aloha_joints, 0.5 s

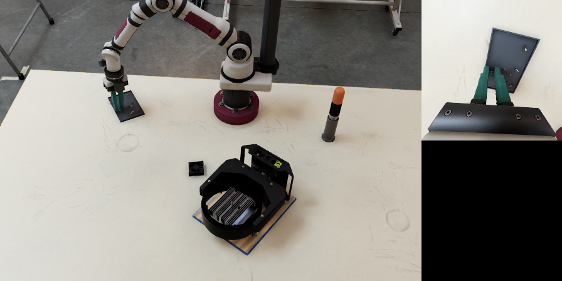R joints 86 47 96 -5 40 -139, 44 -439 22, 5 -3 -100, -62 78 -6, 13. Camera 1338 30 1267, -68 -6 -73, -9 100 0
[1.498, 0.825, 1.678, -0.091, 0.695, -2.422, 0.16]

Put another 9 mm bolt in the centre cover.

[1.498, 0.834, 1.677, -0.086, 0.684, -2.412, 0.00]
